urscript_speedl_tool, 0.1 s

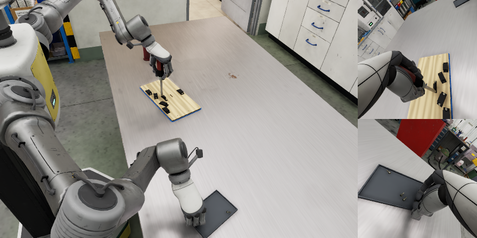R 48 787 408, 3 100 2, 42 1 -91, 0, tips 18 38 122, 19 62 124, 7 47 80, -11 44 72. L -82 661 1025, -2 100 4, -92 -4 38, 19, tips 15 -31 134, 26 -66 135, 8 -66 135, -11 -47 60. Base. Camera 794, 0 67 74, 100 0 0

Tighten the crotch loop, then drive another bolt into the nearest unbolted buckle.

speedl(in_tool([0.000, -0.001, 0.009, 0.00, 0.00, 0.00]), a=5) # right
rq_move(254) # right
set_thumb([0.005, 0.010, -0.005]) # right
set_index([0.005, -0.010, 0.000]) # right
set_middle([0.000, 0.000, 0.000]) # right
set_ring([0.000, 0.000, 0.000]) # right
speedl(in_tool([-0.003, 0.001, 0.006, 0.00, 0.00, 0.00]), a=5) # left
rq_move(245) # left
set_thumb([0.000, 0.000, 0.000]) # left
set_index([0.000, 0.000, 0.000]) # left
set_middle([0.000, 0.000, 0.000]) # left
set_ring([0.000, 0.000, 0.000]) # left
set_base([0.000, 0.000, 0.00])
